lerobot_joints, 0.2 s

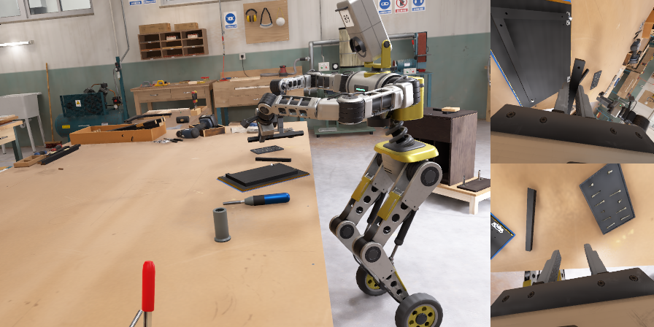R joints 102 81 -100 119 -87 91 47, 354 -353 124, 0 0 -100, -16 -99 0, 45. L joints 86 27 -81 72 -62 65 38, 540 5 174, -1 -70 -71, 0 -71 70, 14. Torso joints 324. Base. Camera 940 1620 521, -19 -95 -26, -97 22 -8
{"right_j1.pos": 101.8, "right_j2.pos": 81.3, "right_j3.pos": -99.7, "right_j4.pos": 119.2, "right_j5.pos": -87.4, "right_j6.pos": 90.9, "right_j7.pos": 47.0, "right_grip.pos": 41, "left_j1.pos": 85.6, "left_j2.pos": 26.7, "left_j3.pos": -81.4, "left_j4.pos": 71.8, "left_j5.pos": -61.6, "left_j6.pos": 64.9, "left_j7.pos": 37.8, "left_grip.pos": 12, "t1.pos": 323.6, "forward.pos": 0.0, "left.pos": 0.0, "turn_left.pos": 0.0}

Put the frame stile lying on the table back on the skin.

{"right_j1.pos": 101.8, "right_j2.pos": 81.4, "right_j3.pos": -99.6, "right_j4.pos": 119.2, "right_j5.pos": -87.4, "right_j6.pos": 90.9, "right_j7.pos": 46.9, "right_grip.pos": 41, "left_j1.pos": 85.6, "left_j2.pos": 26.7, "left_j3.pos": -81.4, "left_j4.pos": 71.8, "left_j5.pos": -61.6, "left_j6.pos": 64.9, "left_j7.pos": 37.8, "left_grip.pos": 0, "t1.pos": 323.6, "forward.pos": 0.0, "left.pos": 0.0, "turn_left.pos": 0.0}
